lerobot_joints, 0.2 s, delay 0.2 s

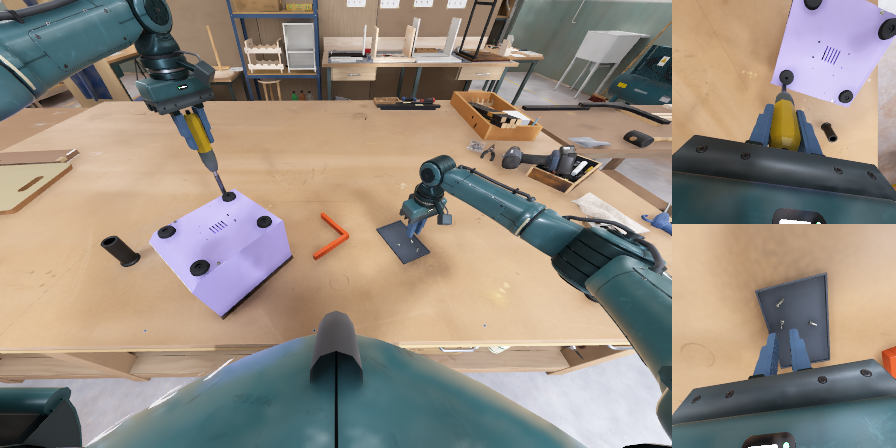R joints 63 33 -68 71 67 -88 8, 556 -230 47, 1 1 -100, -43 90 0, 17. L joints 106 35 -95 56 99 -101 -103, 586 300 314, 0 0 -100, -83 56 0, 29. Torso joints 372. Base. Head 0 46. Camera 109 0 541, 69 0 -72, 0 -100 0
{"right_j1.pos": 62.8, "right_j2.pos": 32.9, "right_j3.pos": -67.5, "right_j4.pos": 70.6, "right_j5.pos": 66.6, "right_j6.pos": -87.9, "right_j7.pos": 8.3, "right_grip.pos": 15, "left_j1.pos": 106.2, "left_j2.pos": 34.7, "left_j3.pos": -94.5, "left_j4.pos": 55.8, "left_j5.pos": 98.5, "left_j6.pos": -101.2, "left_j7.pos": -102.7, "left_grip.pos": 26, "t1.pos": 371.8, "forward.pos": 0.0, "left.pos": 0.0, "turn_left.pos": 0.0, "pan.pos": 0.1, "tilt.pos": 46.0}

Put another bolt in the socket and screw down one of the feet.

{"right_j1.pos": 62.8, "right_j2.pos": 32.8, "right_j3.pos": -67.5, "right_j4.pos": 70.4, "right_j5.pos": 66.6, "right_j6.pos": -88.0, "right_j7.pos": 8.2, "right_grip.pos": 15, "left_j1.pos": 105.9, "left_j2.pos": 34.8, "left_j3.pos": -94.4, "left_j4.pos": 55.7, "left_j5.pos": 98.4, "left_j6.pos": -101.1, "left_j7.pos": -102.9, "left_grip.pos": 0, "t1.pos": 371.7, "forward.pos": 0.0, "left.pos": 0.1, "turn_left.pos": 0.0, "pan.pos": 0.1, "tilt.pos": 45.9}
